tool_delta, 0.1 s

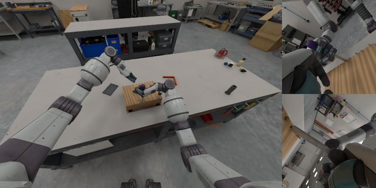R -52 494 485, -89 -6 46, -45 -11 -89, 0, tips 48 77 128, 30 51 81, 8 50 80. L -68 519 577, 43 89 16, -62 16 77, 1, tips 24 -43 133, 27 -74 135, 9 -54 93. Base. Head 0 50. Camera 713, 0 77 64, 100 0 0

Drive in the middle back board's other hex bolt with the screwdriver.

R504500501500498500500t499503499i502507492m500503497 L500500500500500500501t500500500i500501500m500501500 B500500500
